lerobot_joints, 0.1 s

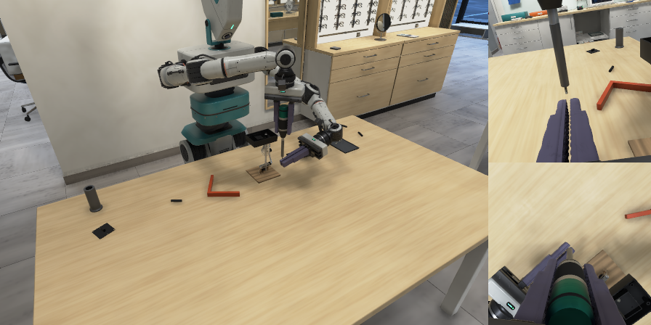R joints 106 4 -91 51 -78 99 104, 561 -30 283, 1 0 -100, -82 -57 -1, 34. L joints 61 22 -68 51 -39 68 -95, 562 -20 139, -8 -96 -25, -100 9 0, 4. Torso joints 339. Base. Camera 1342 -708 784, -71 46 -53, 56 83 -3
{"right_j1.pos": 105.6, "right_j2.pos": 3.6, "right_j3.pos": -90.8, "right_j4.pos": 51.4, "right_j5.pos": -77.6, "right_j6.pos": 99.5, "right_j7.pos": 104.1, "right_grip.pos": 27, "left_j1.pos": 60.5, "left_j2.pos": 22.0, "left_j3.pos": -68.1, "left_j4.pos": 50.5, "left_j5.pos": -39.0, "left_j6.pos": 67.7, "left_j7.pos": -94.8, "left_grip.pos": 3, "t1.pos": 339.3, "forward.pos": 0.0, "left.pos": 0.0, "turn_left.pos": 0.0}

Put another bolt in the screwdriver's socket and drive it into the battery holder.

{"right_j1.pos": 106.5, "right_j2.pos": 3.0, "right_j3.pos": -90.5, "right_j4.pos": 50.6, "right_j5.pos": -77.3, "right_j6.pos": 100.8, "right_j7.pos": 103.1, "right_grip.pos": 0, "left_j1.pos": 60.5, "left_j2.pos": 23.1, "left_j3.pos": -67.8, "left_j4.pos": 51.2, "left_j5.pos": -38.9, "left_j6.pos": 68.3, "left_j7.pos": -94.7, "left_grip.pos": 7, "t1.pos": 339.4, "forward.pos": 0.1, "left.pos": 0.0, "turn_left.pos": 0.0}
